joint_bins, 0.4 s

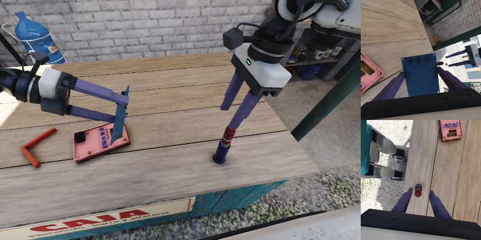R joints 107 57 -93 116 -72 89 -27, 395 -202 248, 1 15 -99, 100 -5 0, 56. L joints 83 56 -86 95 -44 58 7, 485 104 237, 0 -83 -56, -27 -54 80, 111. Torso joints 348. Base. Camera 146 -15 553, 64 -13 -76, -20 -98 0

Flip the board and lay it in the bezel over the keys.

131 118 121 134 115 143 142 112 151 119 98 116 108 137 218 201 131 128 128 128
